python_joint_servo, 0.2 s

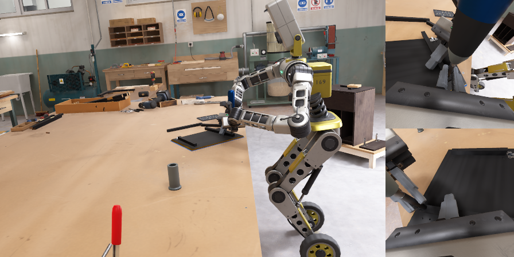R joints 72 18 -101 101 -148 30 47, 436 131 23, 36 73 -58, 90 -44 1, 0. L joints 10 56 -20 114 -75 60 -62, 381 154 56, 14 -85 -50, -99 -15 -2, 10. Torso joints 311. Base. Camera 317 1846 521, 15 -95 -26, -99 -13 -8
right.servo_j([1.261, 0.321, -1.766, 1.756, -2.586, 0.529, 0.825])
right.gripper.move(0.000)
left.servo_j([0.166, 0.978, -0.346, 1.989, -1.301, 1.041, -1.086])
left.gripper.move(0.010)
torso.move(0.311)
base.move(0.000, 0.000, 0.000)

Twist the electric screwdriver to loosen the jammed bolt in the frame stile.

right.servo_j([1.255, 0.304, -1.797, 1.723, -2.561, 0.535, 0.817])
left.servo_j([0.006, 1.061, -0.293, 2.152, -1.490, 0.771, -0.778])
left.gripper.move(0.000)
